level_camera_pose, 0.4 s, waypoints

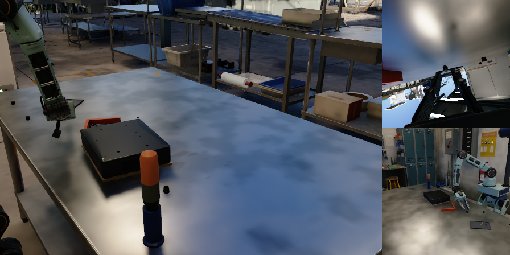R -508 499 1347, -27 40 88, -96 0 -30, 30. Base. Camera 532, 0 38 92, 100 1 0
R373625587473540588404500470030 B500500500

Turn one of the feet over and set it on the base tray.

R373625586472534590404500471030
